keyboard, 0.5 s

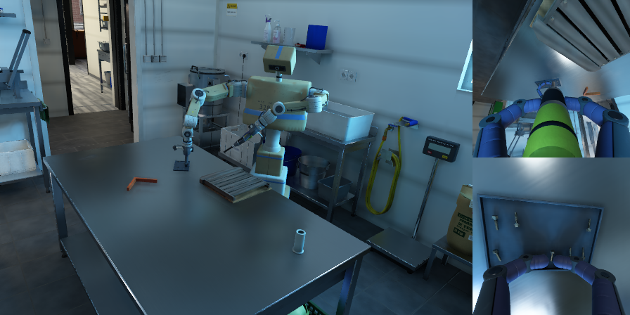R -257 892 2052, -3 99 12, -11 -12 99, 6, tips 0 -12 130, 0 11 131. L 68 679 1963, -67 74 11, -14 1 -99, 23, tips 0 22 130, 0 -18 130. Base. Camera 894, 3 37 93, 100 -7 0

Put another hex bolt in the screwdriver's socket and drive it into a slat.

R> f2 s3 x6 thumb 0 4 0 index 0 -5 0 L> x14
